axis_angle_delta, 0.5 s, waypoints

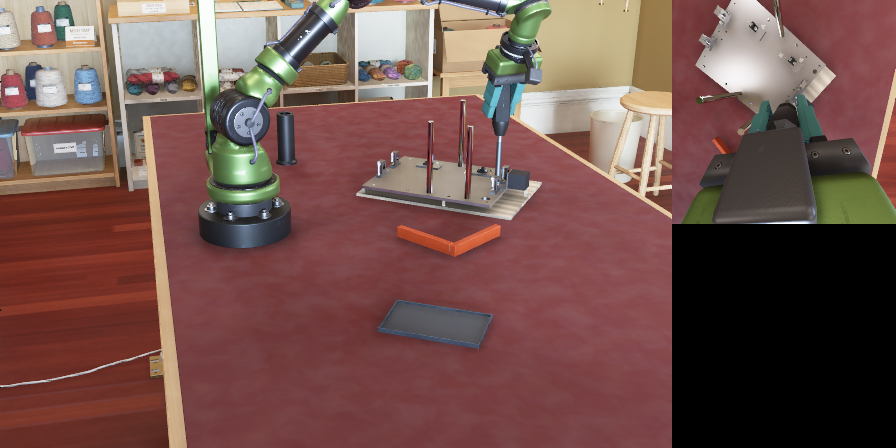R 505 43 188, -7 38 -92, 98 18 0, 37. Camera -162 -1522 617, 20 91 -37, 98 -22 -1

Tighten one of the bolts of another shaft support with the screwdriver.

position: -0.1 -0.2 0.2; rotation: 0.00 0.01 1.00 18.7; gripper: 2.0
